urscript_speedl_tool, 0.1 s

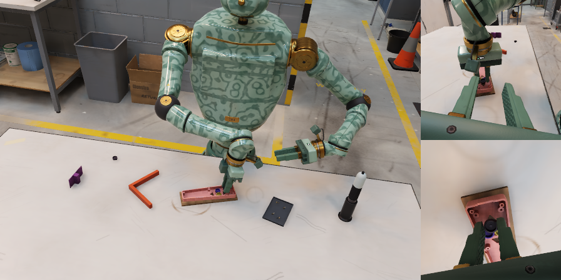R 101 939 945, -18 98 -4, 19 -1 -98, 19. L 281 815 986, -97 23 -5, 2 28 96, 35. Base. Camera 1739, 3 61 79, 100 -5 0

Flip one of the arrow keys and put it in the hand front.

speedl(in_tool([-0.005, 0.005, 0.009, 0.00, 0.00, 0.00]), a=5) # right
rq_move(221) # right
speedl(in_tool([0.000, 0.000, 0.000, 0.00, 0.00, 0.00]), a=5) # left
rq_move(175) # left
set_base([0.000, 0.000, 0.00])
